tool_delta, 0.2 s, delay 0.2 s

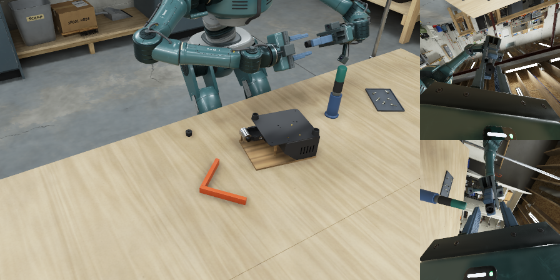R 297 533 1139, 87 0 50, -25 -86 44, 44. L 320 533 1151, -87 1 -50, 43 -50 -75, 20. Base. Camera 794, 0 63 78, 100 0 0

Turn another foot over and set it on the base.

R500500502501500501500 L500500500500500500480 B500500500
